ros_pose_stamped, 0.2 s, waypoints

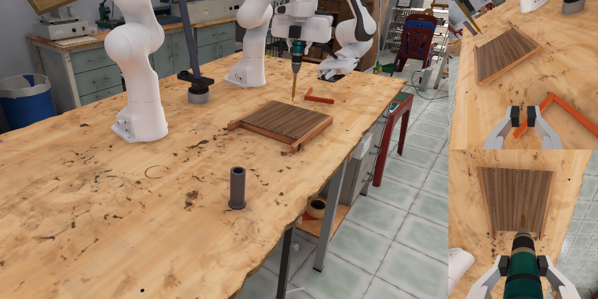R 462 -8 295, 0 0 -100, 100 0 0, 35. L 452 328 115, -29 -84 -46, -84 46 -30, 10. Camera 935 -1072 560, -51 70 -50, 80 59 0
right_pose: {position: {x: 0.4616, y: -0.0079, z: 0.2951}, orientation: {x: 0.706, y: 0.708, z: 0.001, w: 0.002}}
right_gripper: {position: 0.0355}
left_pose: {position: {x: 0.4525, y: 0.3275, z: 0.1151}, orientation: {x: 0.366, y: -0.772, z: 0.369, w: 0.366}}
left_gripper: {position: 0.0097}

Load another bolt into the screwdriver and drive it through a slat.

right_pose: {position: {x: 0.4468, y: -0.0571, z: 0.2826}, orientation: {x: 0.707, y: 0.707, z: -0.002, w: 0.003}}
right_gripper: {position: 0.0003}
left_pose: {position: {x: 0.4391, y: 0.3771, z: 0.1100}, orientation: {x: 0.301, y: -0.842, z: 0.316, w: 0.318}}
left_gripper: {position: 0.0099}
